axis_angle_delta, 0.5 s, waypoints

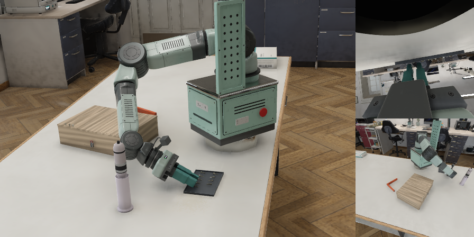R -209 303 27, -63 -62 -47, 70 -71 0, 13. Camera -1368 1002 772, 81 -46 -37, -51 -86 -5

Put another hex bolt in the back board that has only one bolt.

position: 0.0 0.0 -0.5; rotation: -0.09 -0.18 -0.98 1.0
